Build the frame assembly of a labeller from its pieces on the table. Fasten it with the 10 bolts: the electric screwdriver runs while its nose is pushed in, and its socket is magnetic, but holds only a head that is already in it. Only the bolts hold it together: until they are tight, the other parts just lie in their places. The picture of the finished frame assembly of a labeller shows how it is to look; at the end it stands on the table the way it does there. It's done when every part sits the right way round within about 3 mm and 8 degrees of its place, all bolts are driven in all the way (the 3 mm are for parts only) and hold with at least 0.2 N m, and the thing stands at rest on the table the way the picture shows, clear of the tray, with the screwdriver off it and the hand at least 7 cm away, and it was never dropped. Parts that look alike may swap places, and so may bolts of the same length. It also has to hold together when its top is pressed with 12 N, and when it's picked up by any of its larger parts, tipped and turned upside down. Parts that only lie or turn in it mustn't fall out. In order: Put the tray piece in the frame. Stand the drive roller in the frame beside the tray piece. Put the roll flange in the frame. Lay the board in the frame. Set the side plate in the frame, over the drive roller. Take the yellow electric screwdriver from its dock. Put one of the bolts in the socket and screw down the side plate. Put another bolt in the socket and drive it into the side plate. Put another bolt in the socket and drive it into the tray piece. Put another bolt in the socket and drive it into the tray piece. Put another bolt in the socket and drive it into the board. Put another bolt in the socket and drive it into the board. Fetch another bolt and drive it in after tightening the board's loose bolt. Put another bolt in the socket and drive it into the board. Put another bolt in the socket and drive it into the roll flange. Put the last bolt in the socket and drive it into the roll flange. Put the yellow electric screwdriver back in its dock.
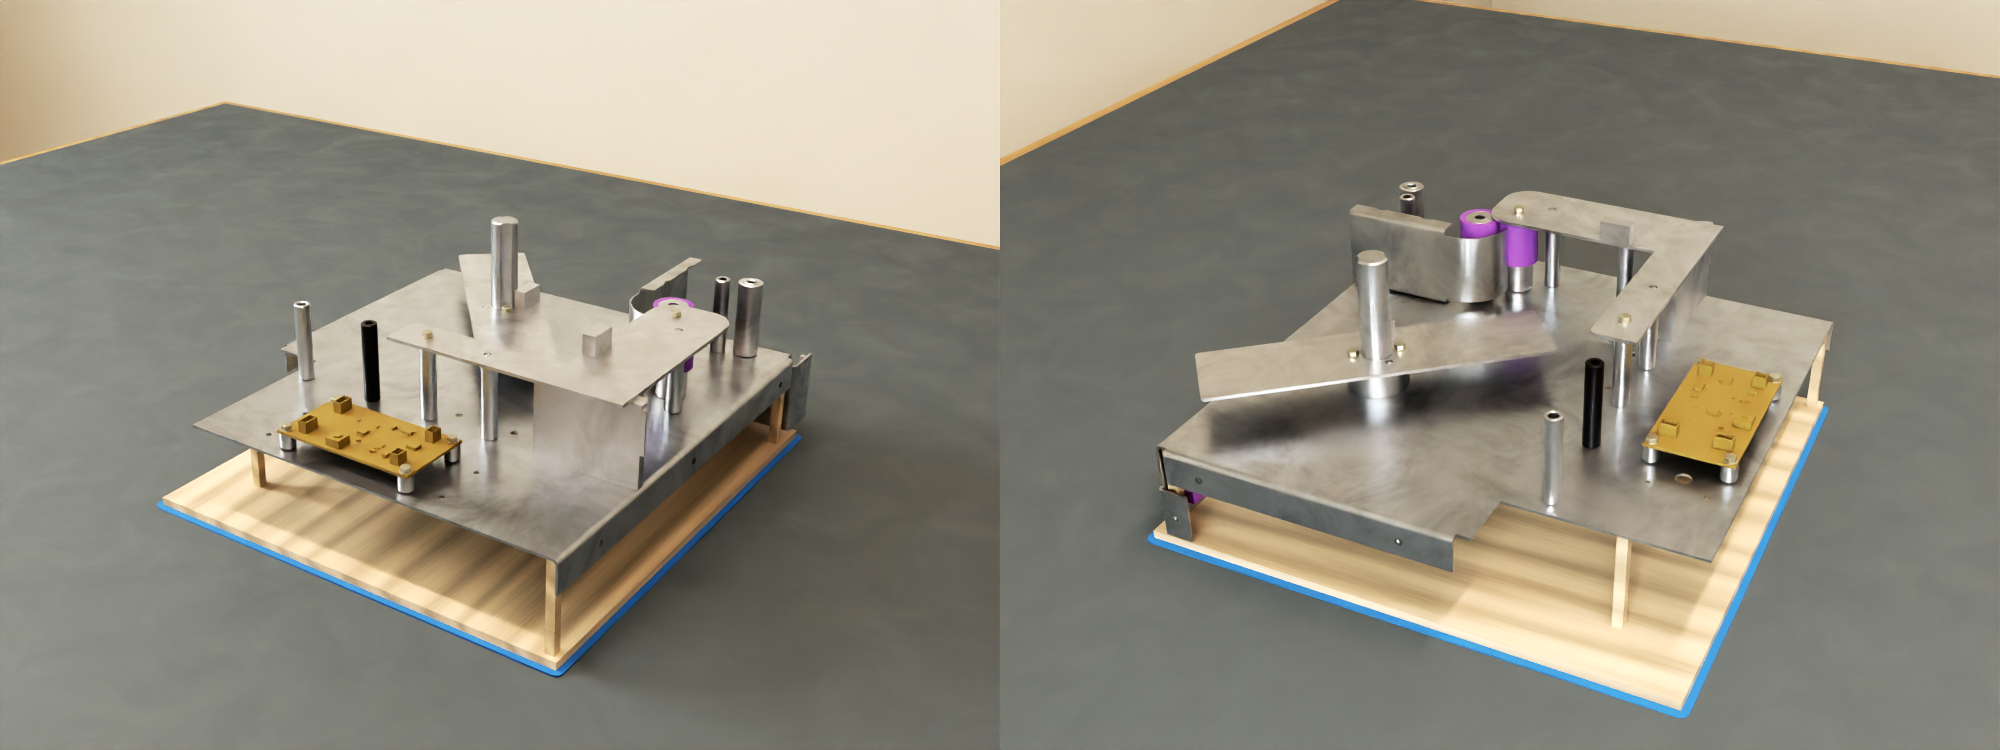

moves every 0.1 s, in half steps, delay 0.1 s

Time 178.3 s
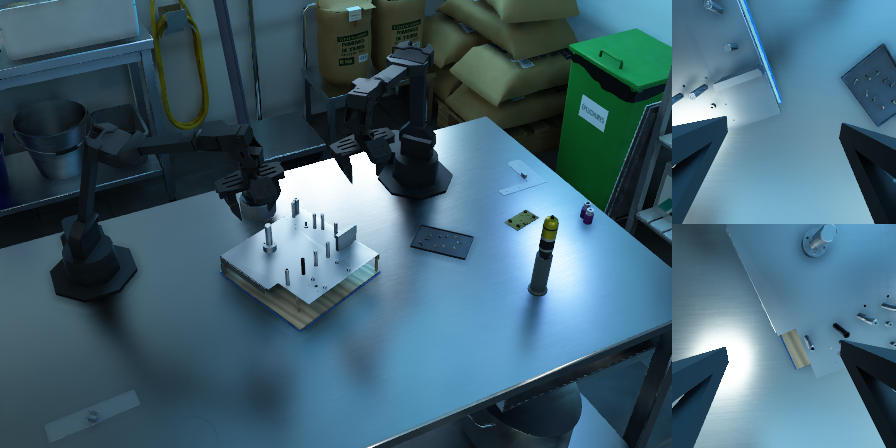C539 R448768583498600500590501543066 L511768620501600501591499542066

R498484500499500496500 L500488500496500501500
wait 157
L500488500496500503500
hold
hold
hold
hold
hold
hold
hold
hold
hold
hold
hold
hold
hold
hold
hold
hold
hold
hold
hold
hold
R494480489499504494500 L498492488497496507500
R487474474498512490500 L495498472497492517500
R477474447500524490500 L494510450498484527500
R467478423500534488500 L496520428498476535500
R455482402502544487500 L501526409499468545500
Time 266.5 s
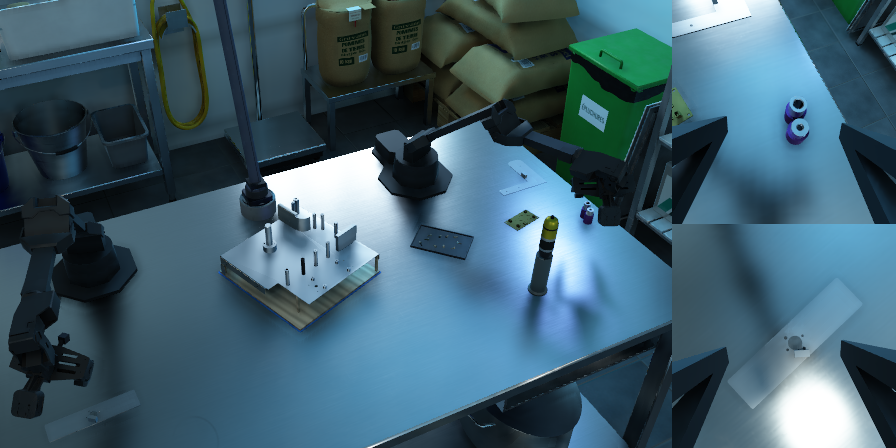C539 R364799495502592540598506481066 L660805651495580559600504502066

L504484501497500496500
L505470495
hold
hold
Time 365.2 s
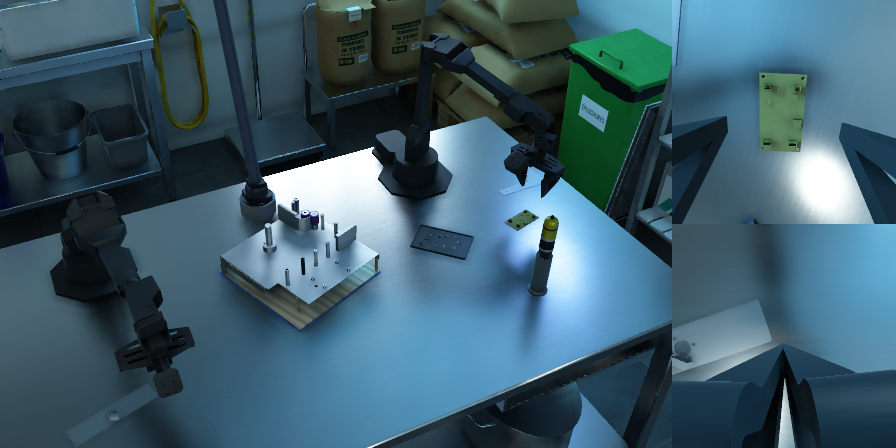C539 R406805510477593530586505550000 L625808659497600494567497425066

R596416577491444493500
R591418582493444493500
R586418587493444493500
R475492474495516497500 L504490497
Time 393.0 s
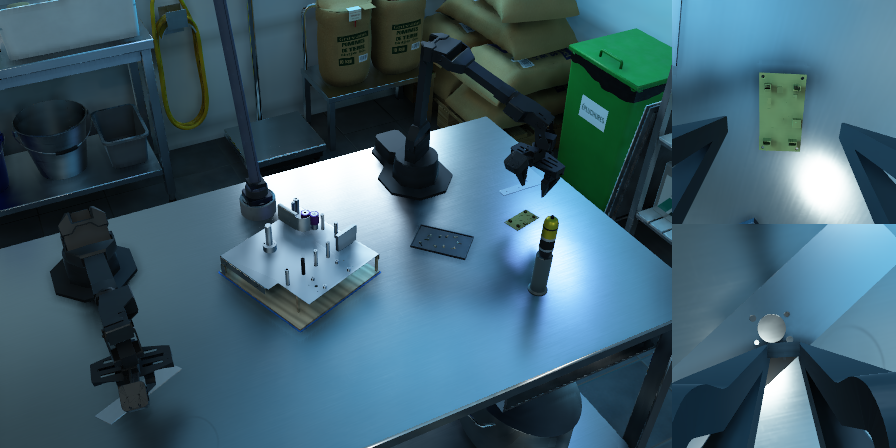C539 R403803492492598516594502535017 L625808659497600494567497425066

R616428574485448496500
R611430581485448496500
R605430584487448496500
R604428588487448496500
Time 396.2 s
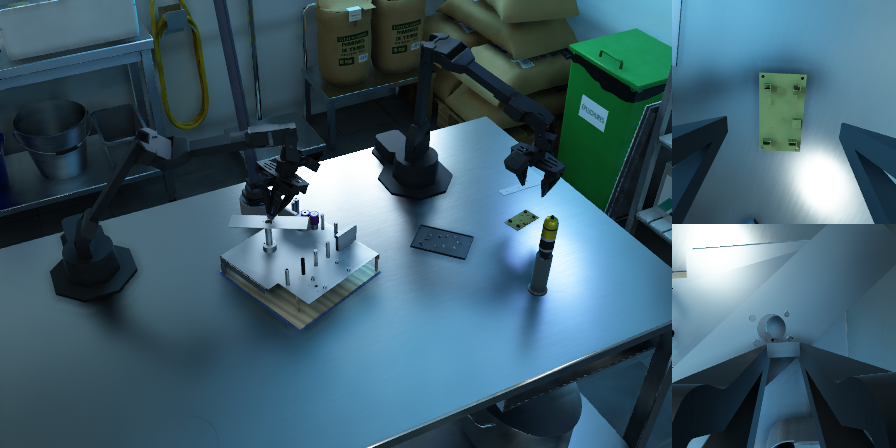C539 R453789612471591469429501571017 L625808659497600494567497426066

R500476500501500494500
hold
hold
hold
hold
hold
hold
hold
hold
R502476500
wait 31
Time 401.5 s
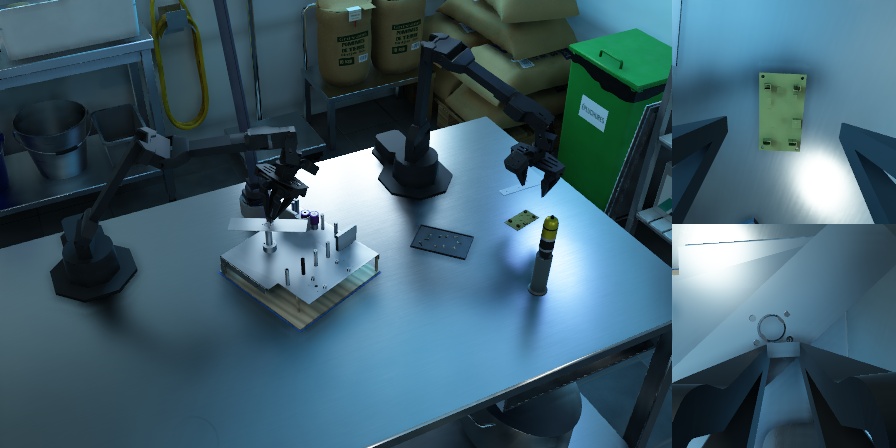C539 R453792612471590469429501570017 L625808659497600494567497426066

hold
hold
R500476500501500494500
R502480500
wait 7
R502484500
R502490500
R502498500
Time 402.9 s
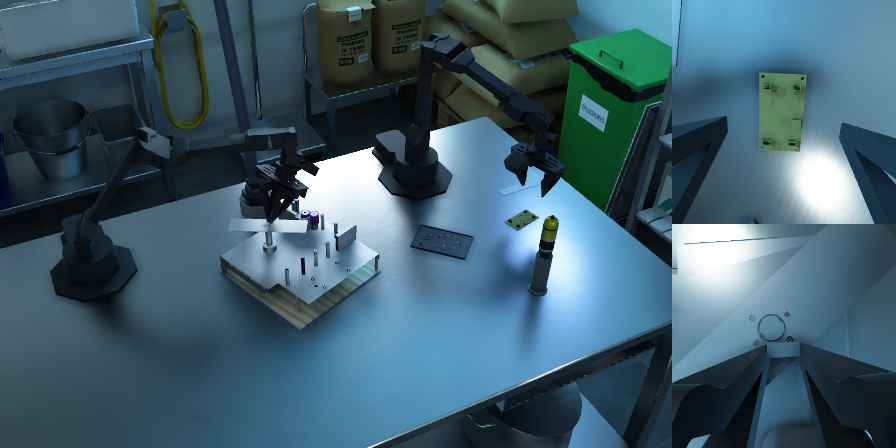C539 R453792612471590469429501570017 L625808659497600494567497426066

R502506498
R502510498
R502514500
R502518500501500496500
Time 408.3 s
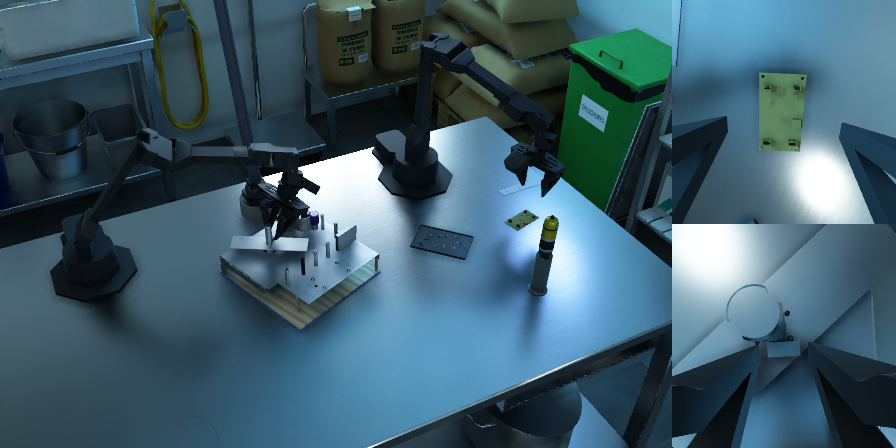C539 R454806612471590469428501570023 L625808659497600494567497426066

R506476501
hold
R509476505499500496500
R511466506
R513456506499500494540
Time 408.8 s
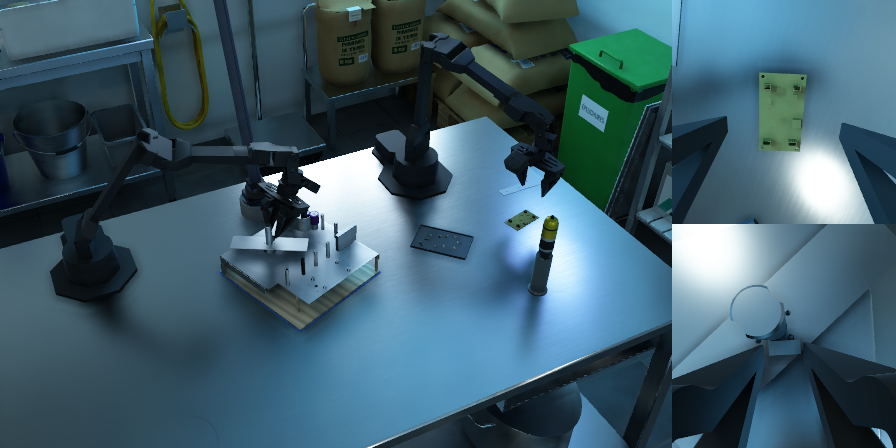C539 R454805612471590469429502570023 L625808659497600494567497426066

R513428502502500486540
R510400496502500477539
R504380489505502469500
R497364482506502462500
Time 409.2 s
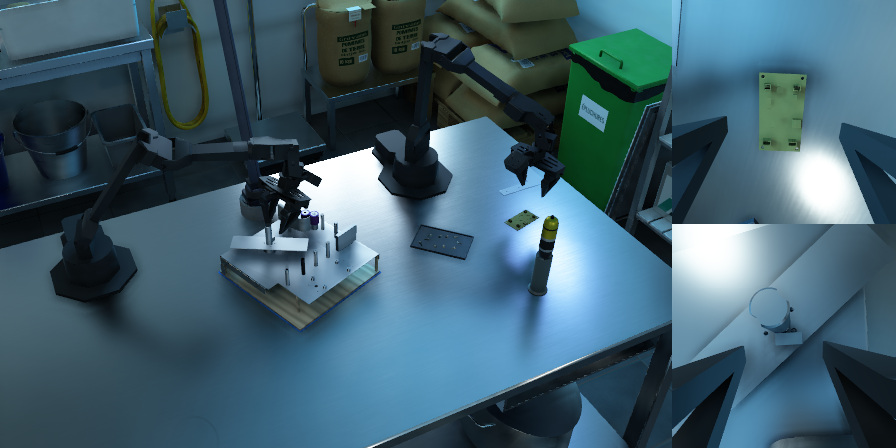C539 R455797612476592469429505570054 L625808659497600494567497426066

R493372481505504461500
R491392481506504464500
R493416485504502473500
R494436489503502481500
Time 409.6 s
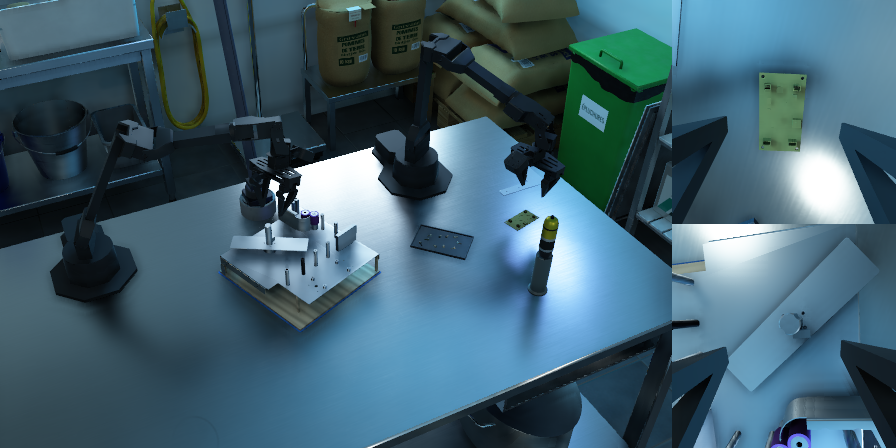C539 R454783610490595472431514571066 L625808659497600494567497426066

R497460492
R499476496501500492500
R502480498
hold
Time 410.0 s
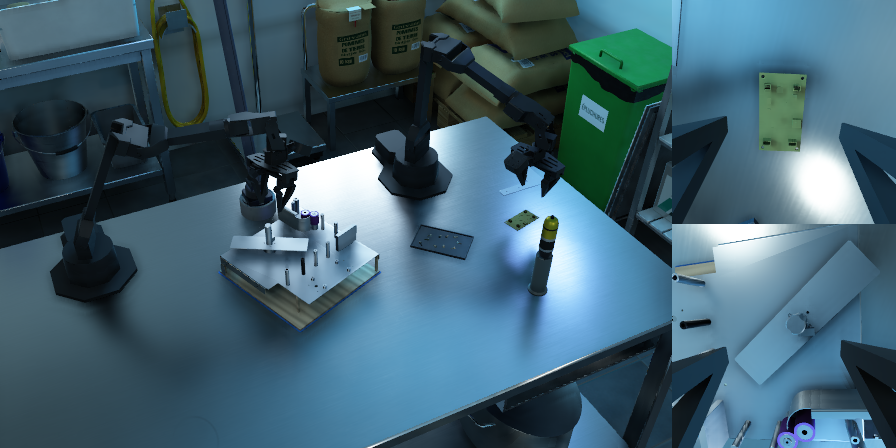C539 R454782609492596472432515572066 L625808659497600494567497426066

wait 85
R497476494501502494500 L504494497
R492472479501508492500 L506508501500500498500
R485466460502516489500 L509526505500498500481
R475462435504528487500 L510542509502498500500
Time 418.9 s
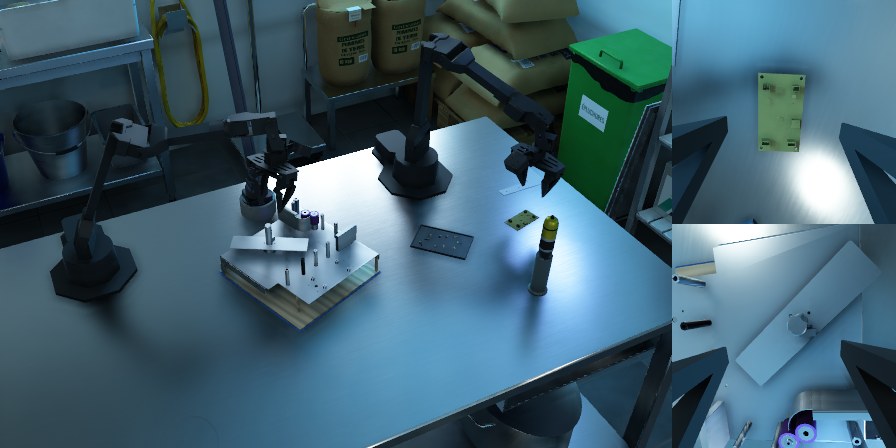C539 R454782608491596472434515573066 L625809659497600494567497426063

R463456415504538485500 L510550512
R450458399506546485500 L510550510500498498500
R439462391505554483500 L510544510500498498500
R428462386505558483500 L507532507
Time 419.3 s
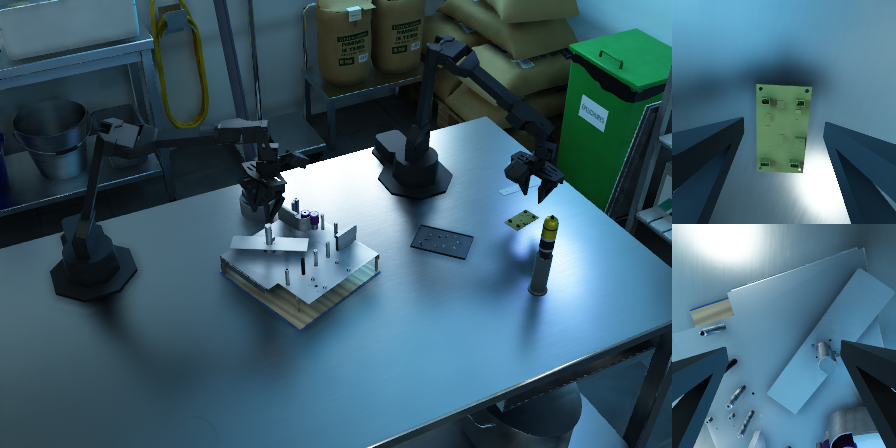C539 R447780593489597477453516587066 L626817661497600495568498426047

R418464386503562483500 L507518505500498498500
R410466389503564483500 L506500499
R405470396503564483500 L506488497497498496500
R398474404503566483500 L505486495
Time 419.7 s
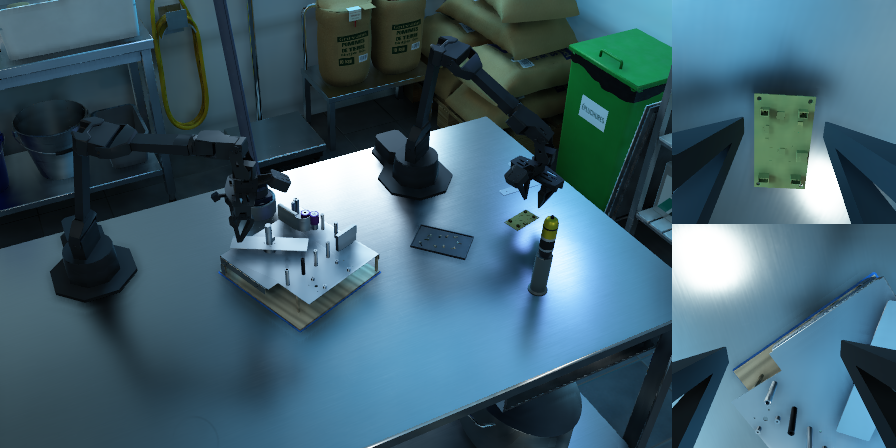C539 R434778575487598483487516598066 L626820661497600495568498427047

R392478413503568483500
R385482420502570486500
R380484427502570486500
R374490438502572486500
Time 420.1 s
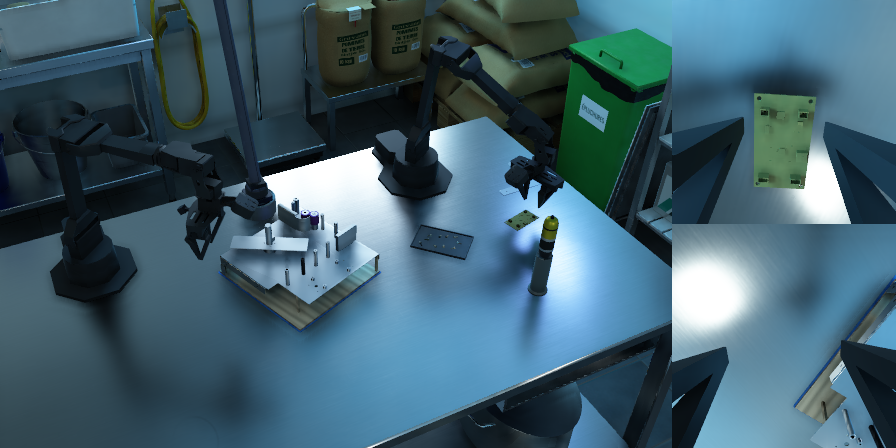C539 R417777562487599490526514595066 L626820661497600495569498427047

R369494447501574484500
R367500458499578484500
R367504468500578486500
R371510479500576488500
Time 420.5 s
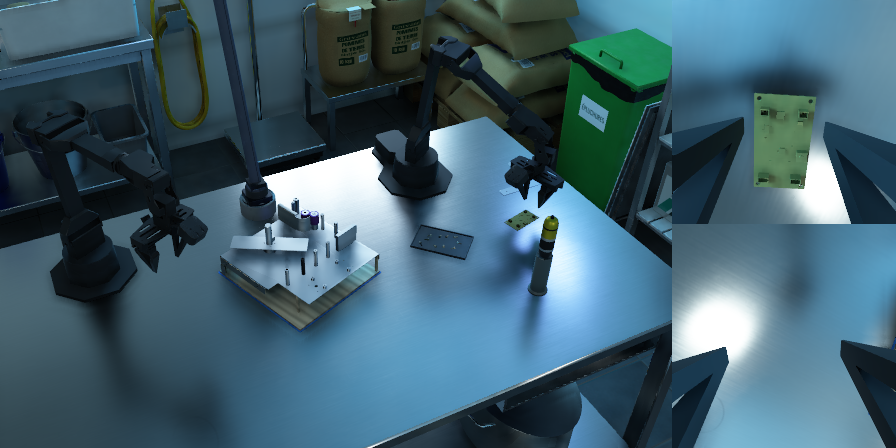C539 R396779554490599496565510576066 L626820661497600495569498427047

R380512488500570490500
R402510496500560490500
R427506500501546492500
R454502504499532492500
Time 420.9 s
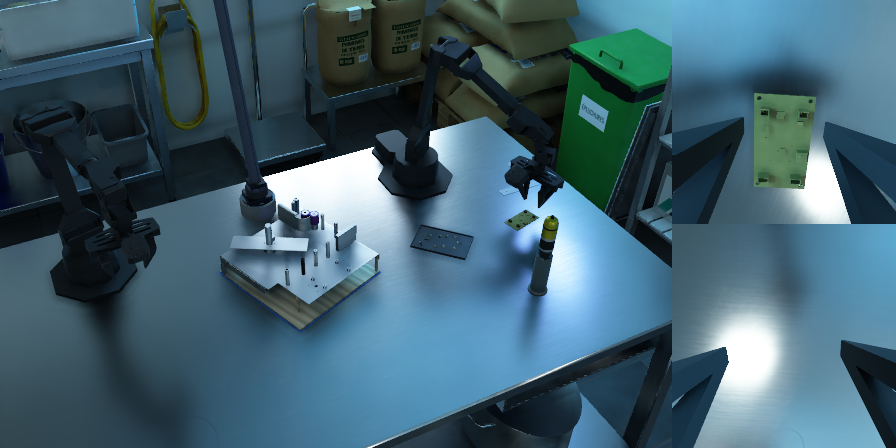C539 R379782552492600501587506548066 L626820661497600495569498427047

R474498502497518494500
R492496499
R502492498497502496500
R504492497
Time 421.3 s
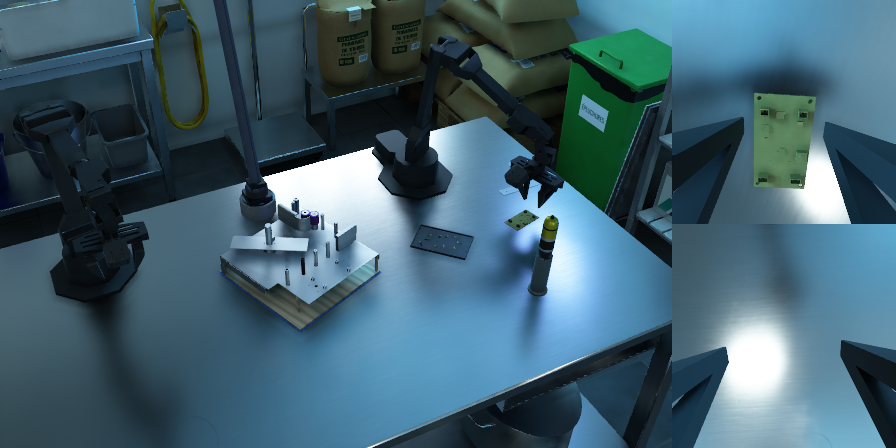C539 R376783552494600502591505542066 L626820661497600495569498427047

R504492497498500498500
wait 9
L506488497
L504500497500500498500
L502514500
L502528500
L500536500500500500500
L502536500
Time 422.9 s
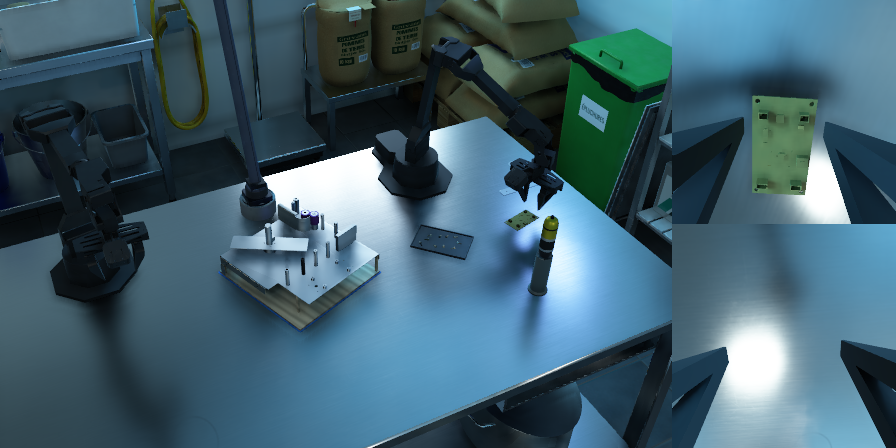C539 R376783552494600502591505542066 L626823661497600495569498427047

L502532500
L502526500500500498500
L502518500
hold
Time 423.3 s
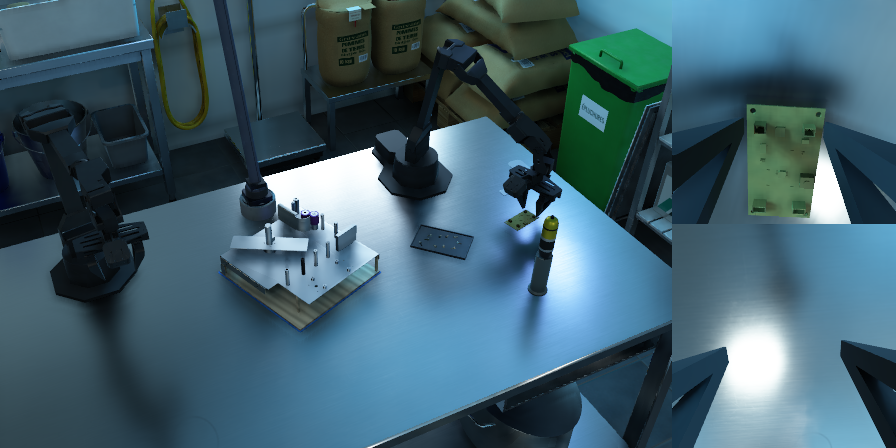C539 R376783552494600502591505542066 L626828661497600495569499427047

L504502499
L506494499497500496500
L508488497497500496460
L508486497497500496460
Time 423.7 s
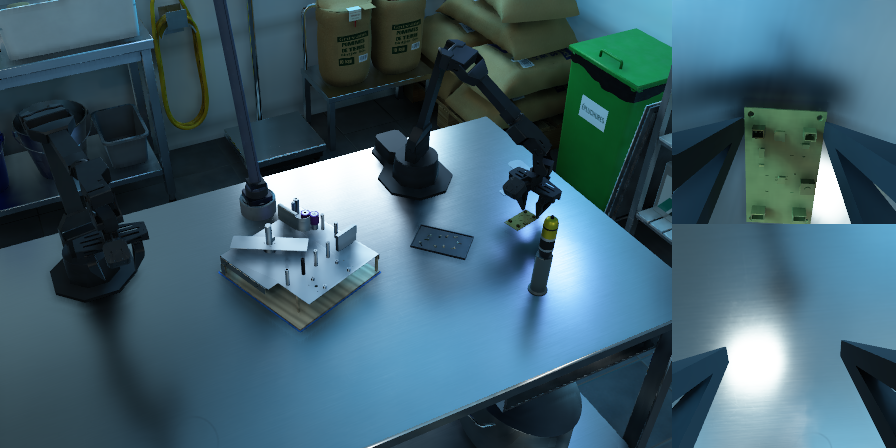C539 R376783552494600502591505542066 L627829661497600495569498427041

L508486497497500496460
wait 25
L509476494497500494500
L511466492495500493500
L512456490
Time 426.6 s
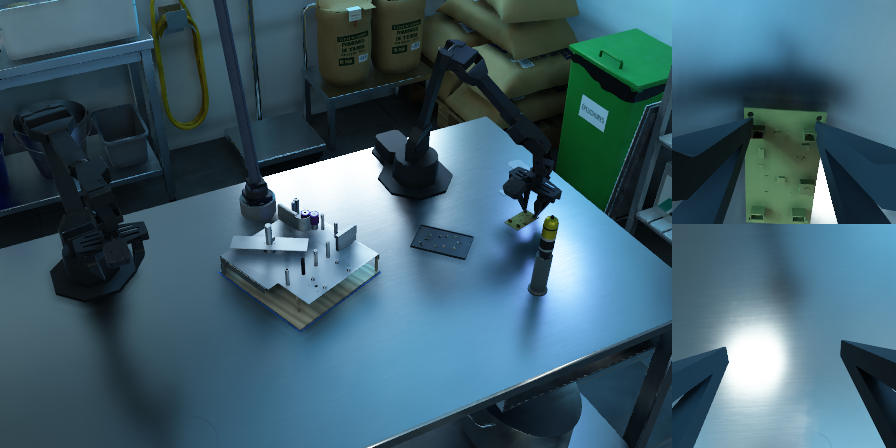C539 R376783552494600501591505542066 L626828662497600495569499427036

L512446488
L511438482
L509428472
L505416457495502495500
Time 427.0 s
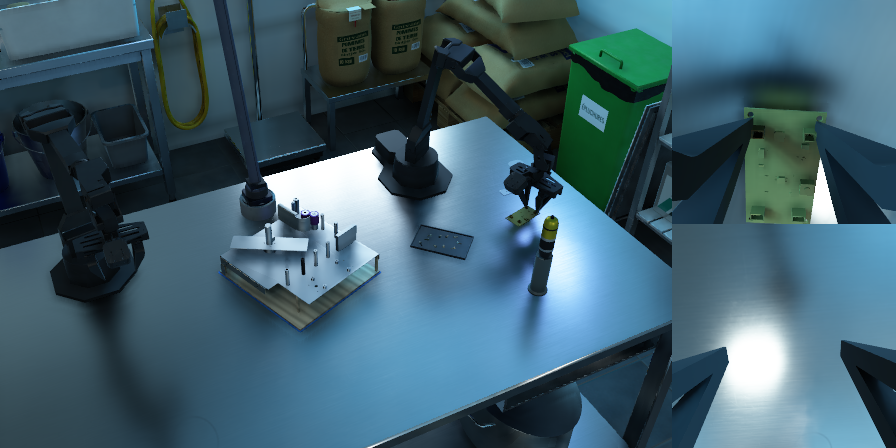C539 R376783552494600501591505542066 L627823660497600494569498428036

L502406443
L494396428
L488390417495502495500
L477384411
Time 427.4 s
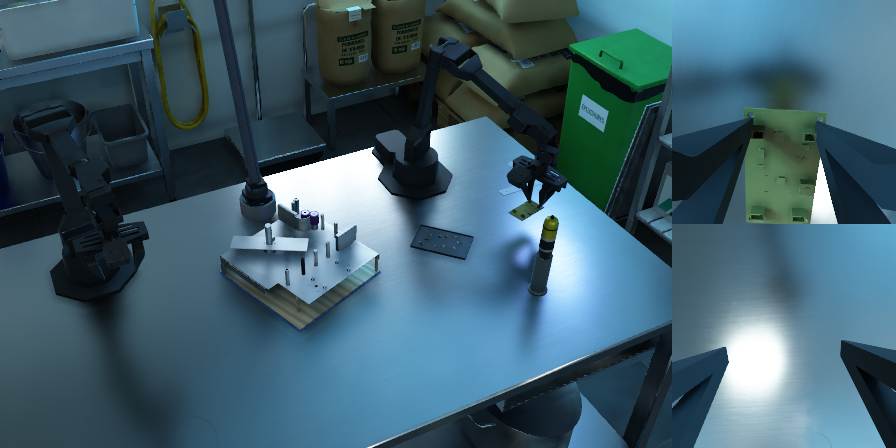C539 R376783552494600501591505542066 L625811651497600494569498427036

L468380408495502497500
L460380409
L453386413495502497500
L444406410498502498500
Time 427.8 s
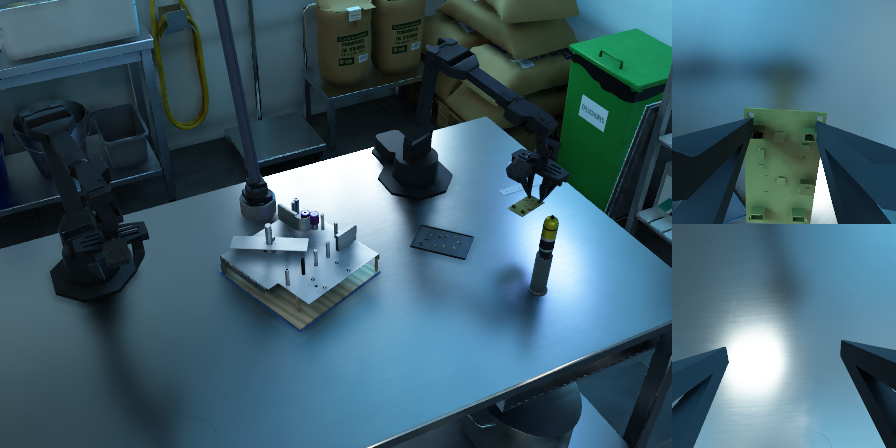C539 R376783552494600501591505542066 L619797637496600494569499427036

L438428407498502500500
L430448400500500502500
L424464397
L415470397
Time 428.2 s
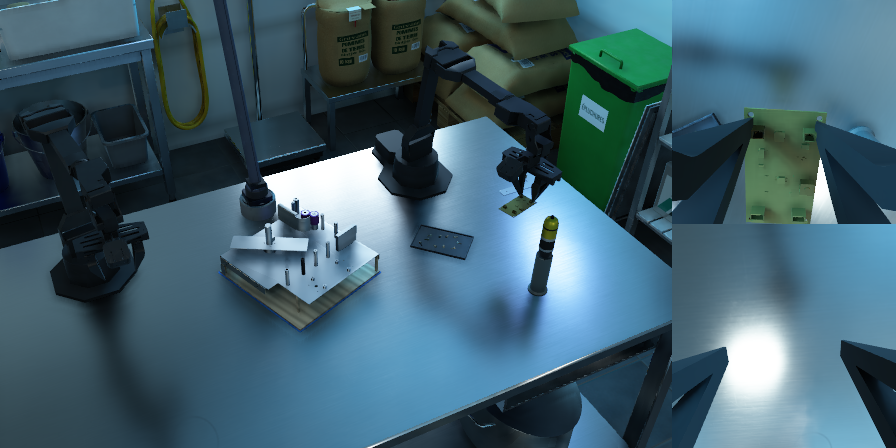C539 R376783552494600501591505542066 L608788623494600496569501428036

L408474398498500500500
L398476404500500500500
L394476411
L387474418500500500500
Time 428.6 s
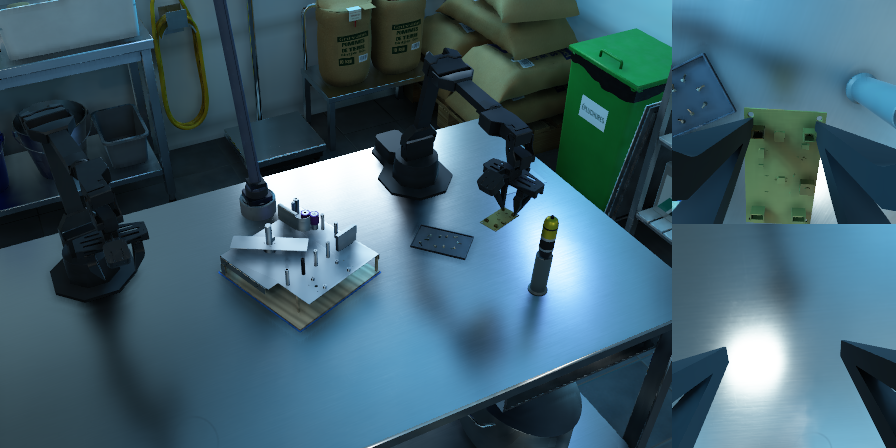C539 R376783552494600501591505542066 L593786608494600497570502429036

L383474422
L380476429498500500500
L377476436498500500500
L375476442498500500500
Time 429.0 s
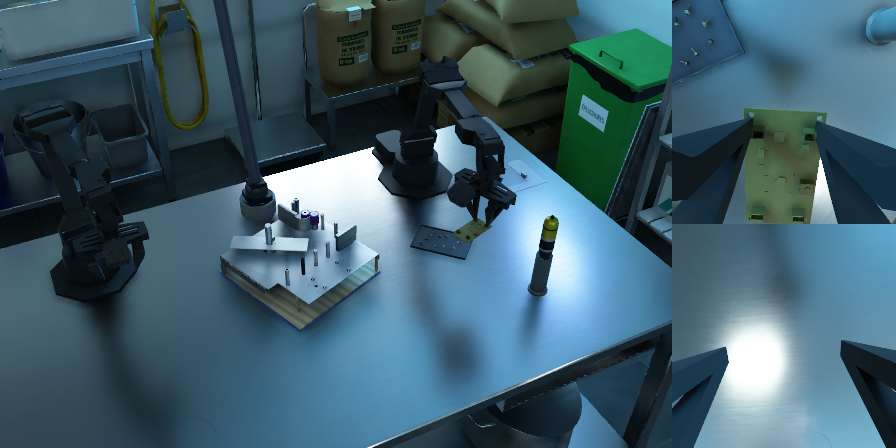C539 R376783552494600501591505542066 L574785597493600498570503429036

L372476449498500500500
L367478456498500500500
L364482464498500500500
L363486471500500500500
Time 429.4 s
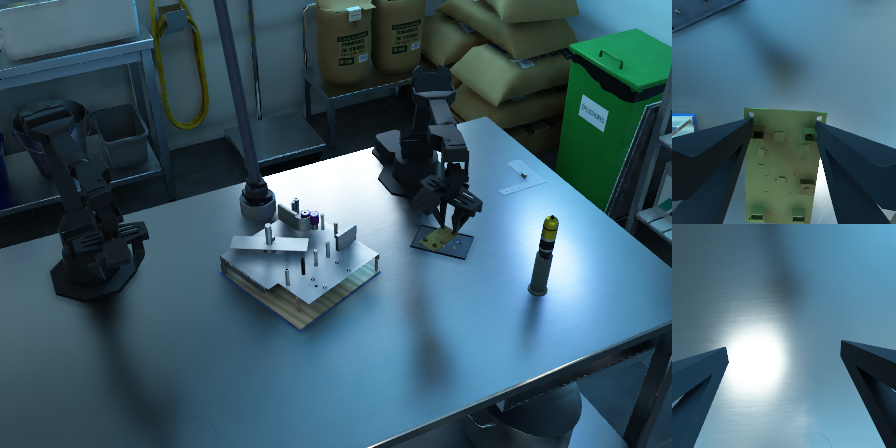C539 R376783552494600501591505542066 L553783590493600499571504430036

L364492476500498500500
L367502482
L372516487498498500500
L377534494498498500500
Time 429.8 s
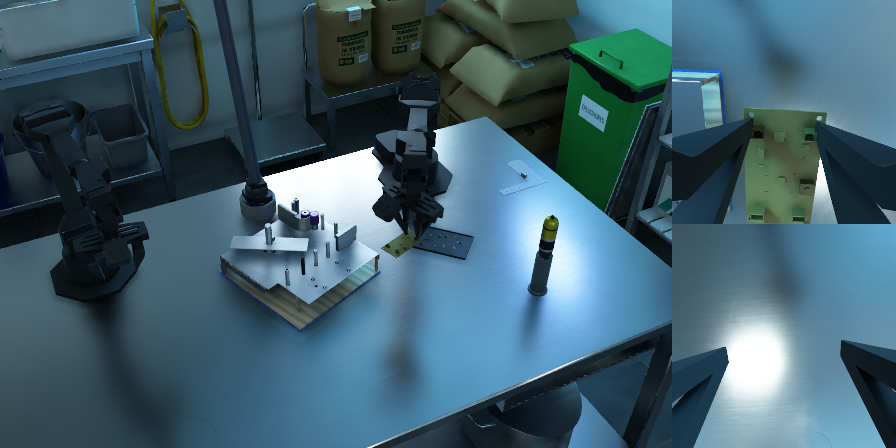C539 R376783552494600501591505542066 L532785587493600501572506431036

L380550500498498500500
L383562506498496500500
L387570513
L391568516500498500500
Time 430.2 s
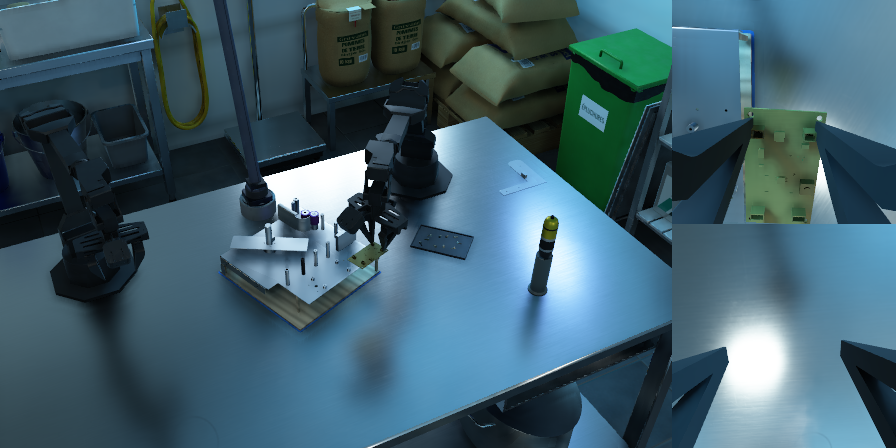C539 R376783552494600501591505542066 L513795588493600502574506433036

L400562521500498500500
L416552520
L434540517
L457524511
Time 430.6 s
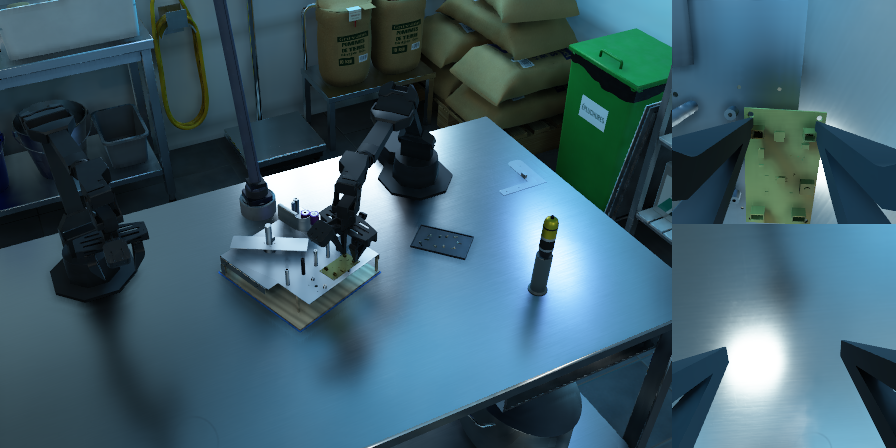C539 R376783552494600501591505542066 L499806591494600503574506433036

L474510504498498502500
L487490498496498503500
L495474495494498503500
L499470494
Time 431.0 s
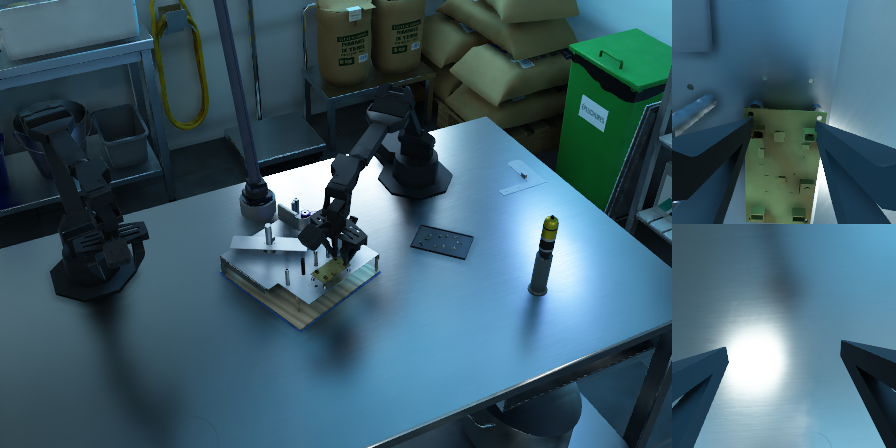C539 R376783552494600501591505542066 L496808592494600503575507434036

hold
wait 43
L499482494
L499496496496500503500
L499506496498500502500
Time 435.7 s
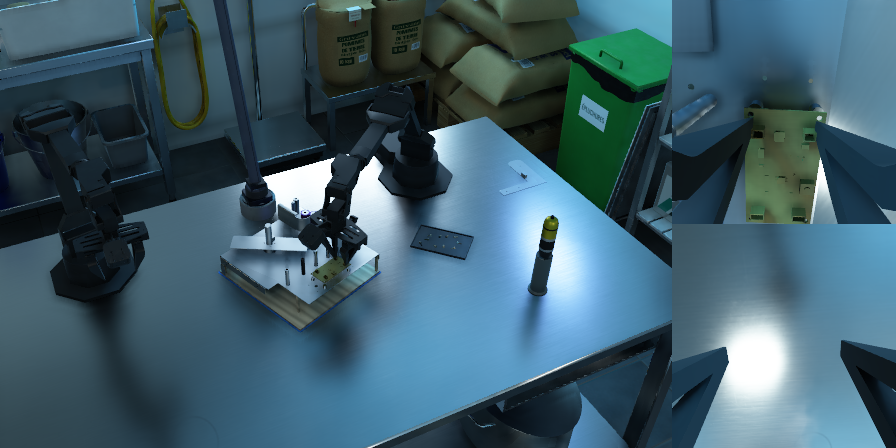C539 R376783552494600501591505542066 L496808592493600502575507434036

L499508496
L501508496
L501504496498498502500
L502500498
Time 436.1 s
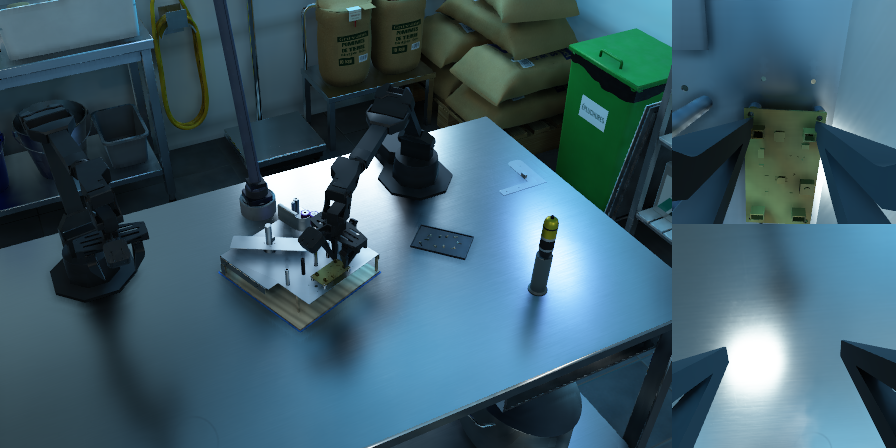C539 R376783552494600501591505542066 L496810592493600503575507434036

hold
L501492496
L499482496494498503500
L499478494
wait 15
L499476496
L499466494492500503500
L499452492491500506500
L499448492
L500446490489500504500
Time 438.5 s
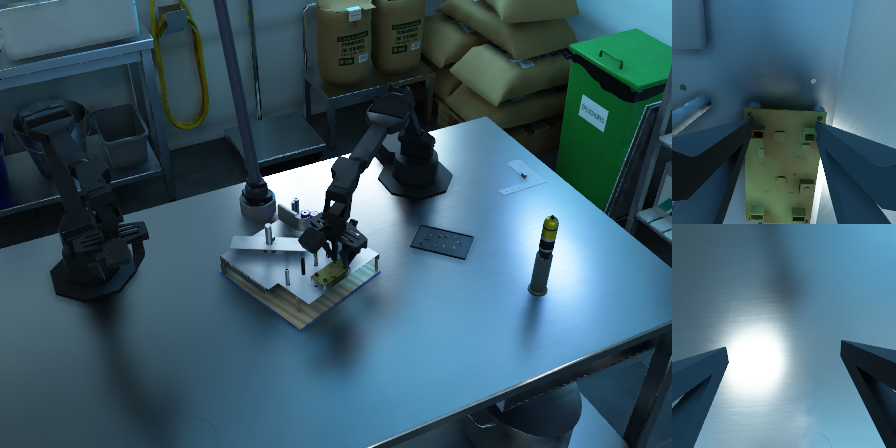C539 R376783552494600501591505542066 L496810592493600503575507434036

L500456490490498504500
L503472491492498503500
L501486494494498503500
L501496496496498501500
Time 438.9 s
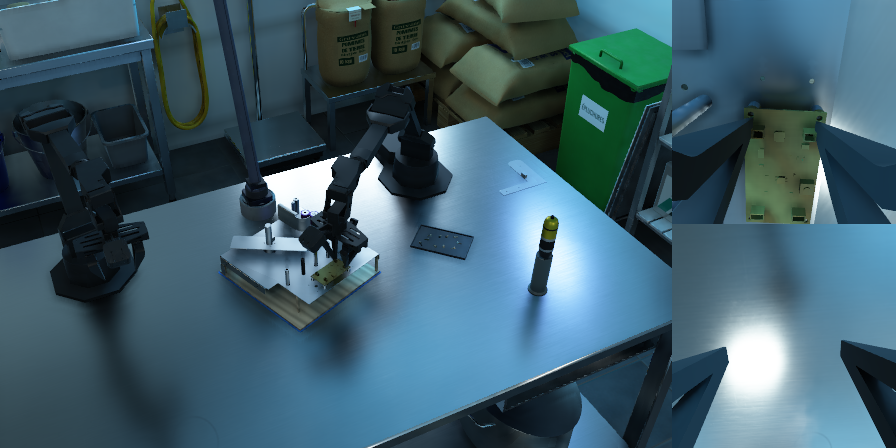C539 R376783552494600501591505542066 L496809592493600502575507434036

L502500498498500500500
hold
L499490496
L497480496496500503500
L497478496
L497476494
hold
L497476494494500503500
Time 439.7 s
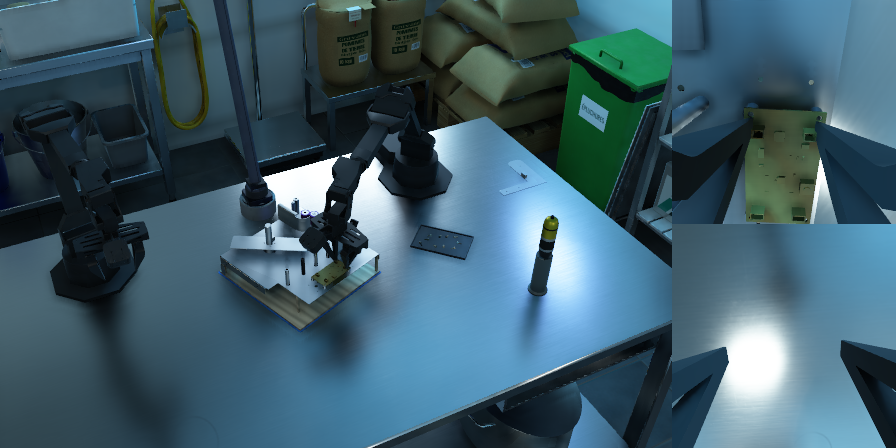C539 R376783552494600501591505542066 L496810592493600503575507434036

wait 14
L497478494
L497474494
L497460492492500503500
L495450493491500506500
L494450491489500506500
L495460493490500504500
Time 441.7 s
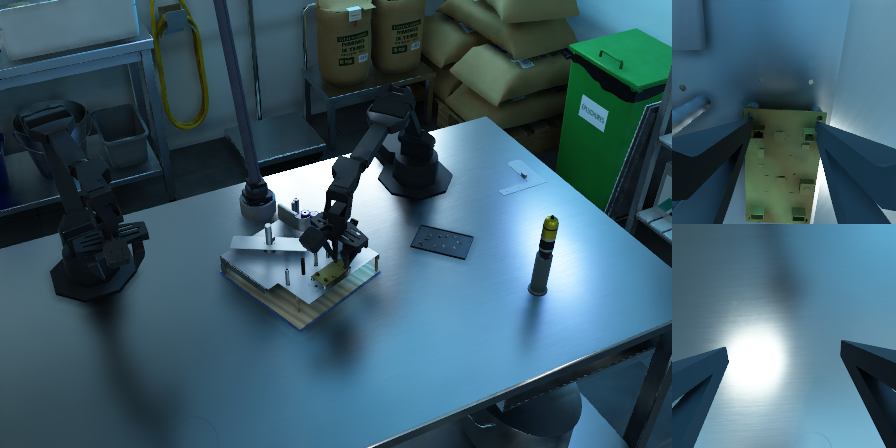C539 R376783552494600501591505542066 L496809592493600503575507434036

L497478494492500503500
L497492496496500501500
L498500498
L498500500498500500500
L498500500
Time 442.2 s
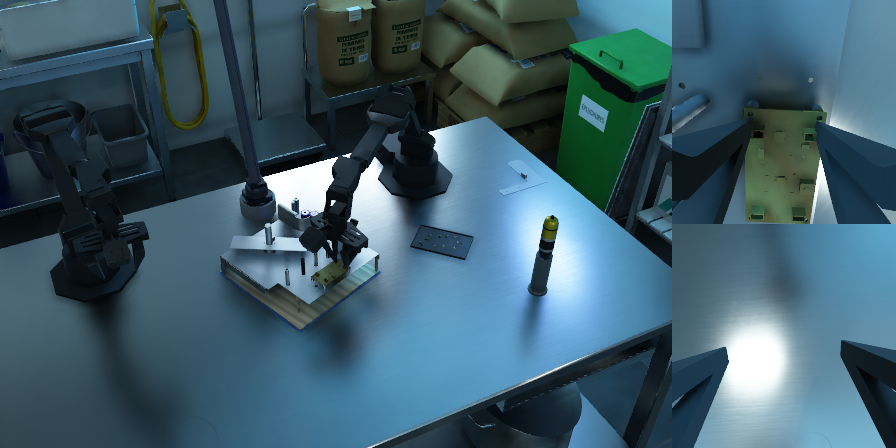C539 R376783552494600501591505542066 L496810592492600502575507434036

L498494498
L497486496496500503500
L497478496
L497478496494500503500
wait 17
L497476496
L497464494492500503500
L495452493491500506500
L495450495
L496454499
L497456496490500504500
L497464496
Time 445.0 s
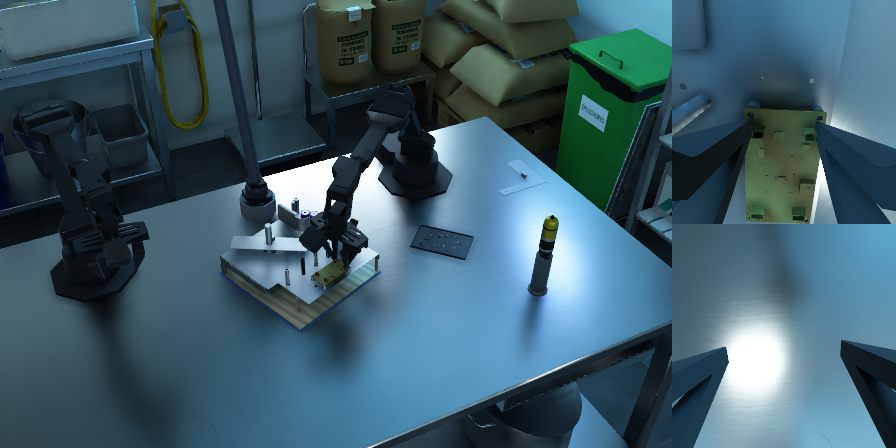C539 R376783552494600501591505542066 L496809592492600502575507434036

L497476496494500503500
L498486498496500503500
L498488498
hold
L497484496
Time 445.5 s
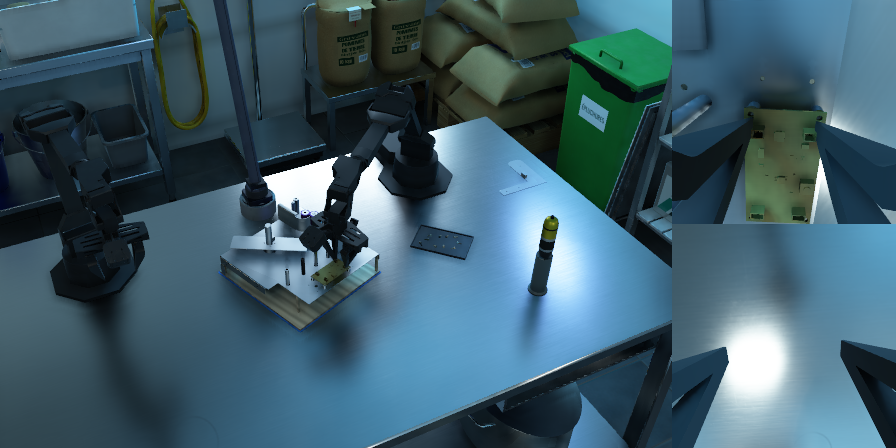C539 R376783552494600501591505542066 L496809592492600502575507434036

L497480494
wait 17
L497476494494500503500
L497464492492500503500
L497460492
L497472492494500503500
L497484492496500501500
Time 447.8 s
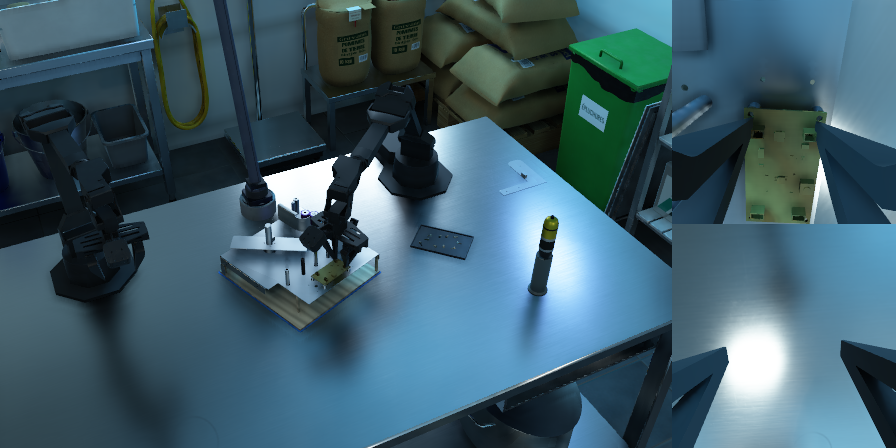C539 R376783552494600501591505542066 L496809592492600502575507434036

L497492494
L497498496498500500500
L497502496
L498502498
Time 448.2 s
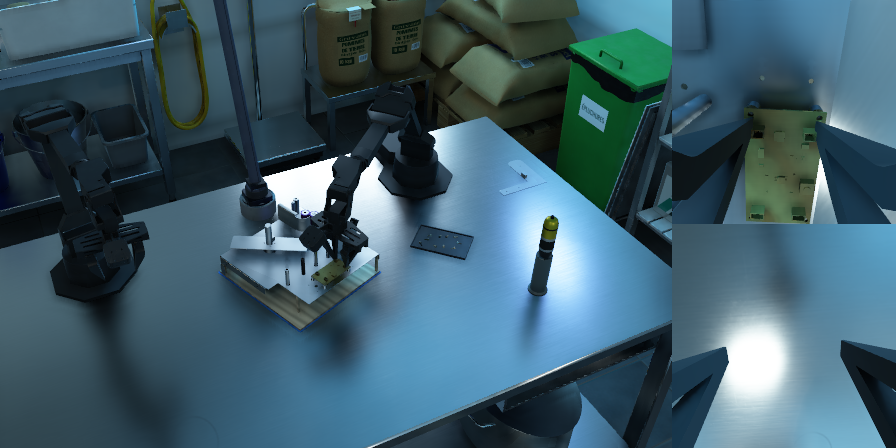C539 R376783552494600501591505542066 L496809592492600502575507434036

L498500498
hold
hold
L498494498
L497484496496500503500
L497478496494500503500
hold
L497476496
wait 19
L497476494494500503515
L497476494494500503507
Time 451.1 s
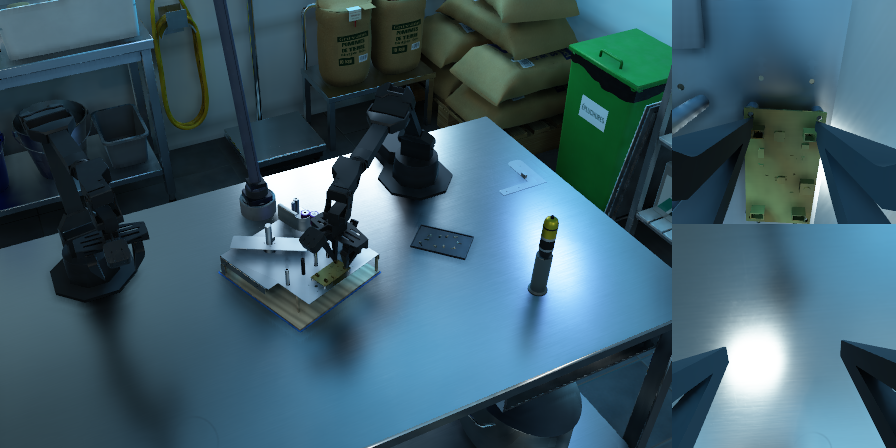C539 R376783552494600501591505542066 L496810592492600502575507434038

L497474494
L497472494
hold
L497458492492500503500
L496442490491500506500
L496430490
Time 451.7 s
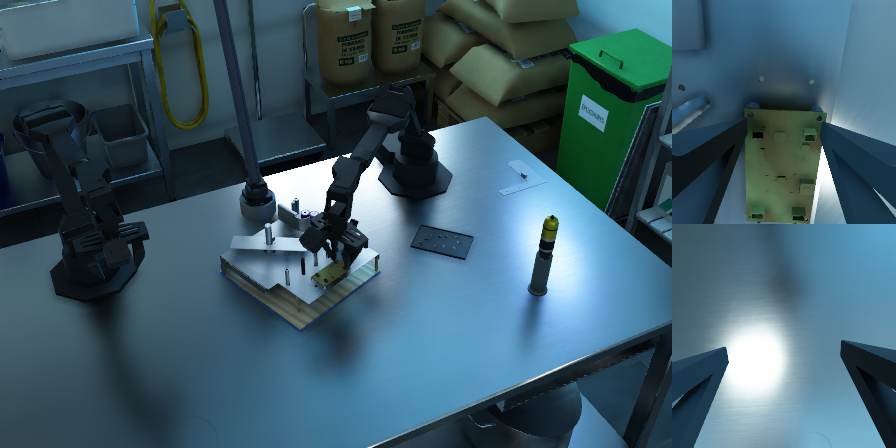C539 R376783552494600501591505542066 L496809592492600502575507434043

L496422490491502506523
L494422491492502503500
L492428489496502501500
L490424488498502500500
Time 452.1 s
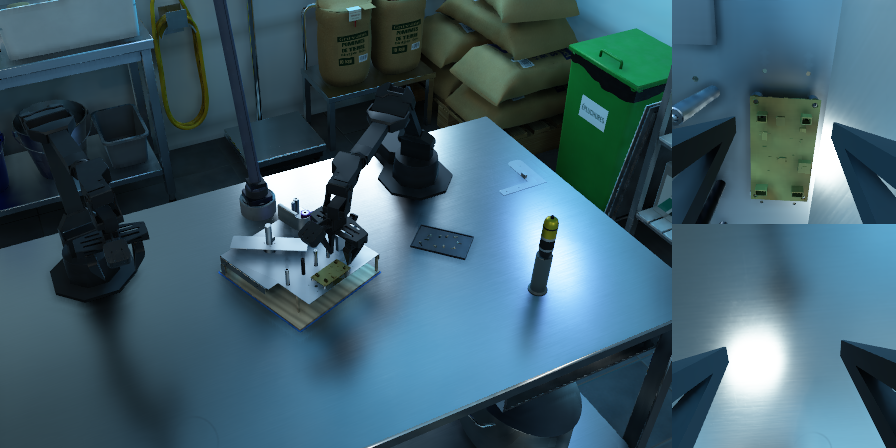C539 R376783552494600501591505542066 L495803591492600502574507434065

L487422486
L488432490498502500500
L490442491
L493454497
